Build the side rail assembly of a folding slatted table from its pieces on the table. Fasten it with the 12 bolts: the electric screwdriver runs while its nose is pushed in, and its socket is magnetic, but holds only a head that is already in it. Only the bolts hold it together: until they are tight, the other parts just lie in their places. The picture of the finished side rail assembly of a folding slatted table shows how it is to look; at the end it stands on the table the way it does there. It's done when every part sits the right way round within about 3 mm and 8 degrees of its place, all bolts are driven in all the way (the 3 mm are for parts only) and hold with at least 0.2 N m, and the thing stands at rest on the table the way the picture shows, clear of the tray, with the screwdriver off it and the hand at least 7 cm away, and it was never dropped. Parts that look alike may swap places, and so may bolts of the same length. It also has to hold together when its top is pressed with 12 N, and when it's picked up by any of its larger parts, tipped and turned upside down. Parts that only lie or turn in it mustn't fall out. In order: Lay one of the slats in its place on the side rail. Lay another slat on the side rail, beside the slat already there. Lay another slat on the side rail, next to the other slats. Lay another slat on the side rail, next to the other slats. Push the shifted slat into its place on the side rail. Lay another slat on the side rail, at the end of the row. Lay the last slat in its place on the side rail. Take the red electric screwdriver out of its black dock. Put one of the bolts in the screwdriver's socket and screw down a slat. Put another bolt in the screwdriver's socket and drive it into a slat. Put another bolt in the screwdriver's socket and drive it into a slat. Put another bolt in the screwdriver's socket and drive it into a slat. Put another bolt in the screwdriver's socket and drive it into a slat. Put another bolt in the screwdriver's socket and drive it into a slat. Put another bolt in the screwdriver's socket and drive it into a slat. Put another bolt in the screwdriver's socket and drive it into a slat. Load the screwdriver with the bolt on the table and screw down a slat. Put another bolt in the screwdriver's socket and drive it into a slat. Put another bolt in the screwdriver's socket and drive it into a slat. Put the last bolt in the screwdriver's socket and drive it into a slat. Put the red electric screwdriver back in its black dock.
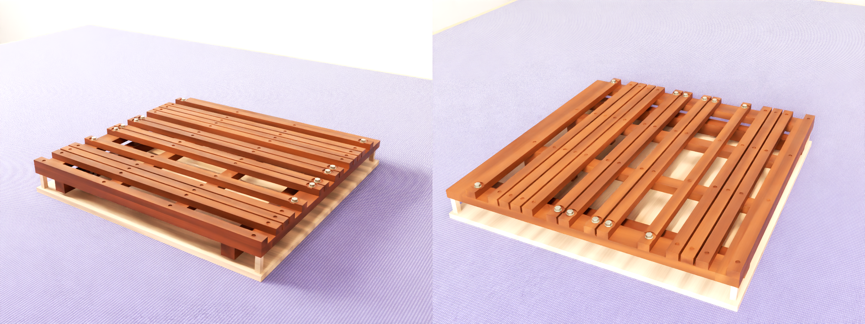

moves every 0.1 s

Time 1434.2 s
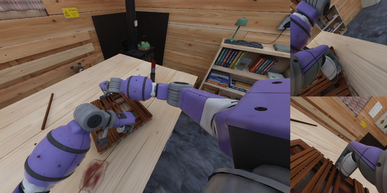C545 R434611367478595522433469567000t521544580i517548624m506544575r490540566e533567321 L479611303499600500419499441000t521456580i517452624m506456574r490460566e423585231 E463545

hold
hold
hold
hold
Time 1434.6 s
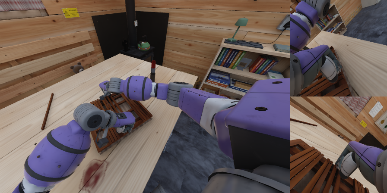C545 R434612367479595522433470567000t521544580i517548625m506544575r490540566e533567321 L479611303499600500419499441000t521456580i517452624m506456574r490460566e423585231 E463545

hold
hold
hold
hold
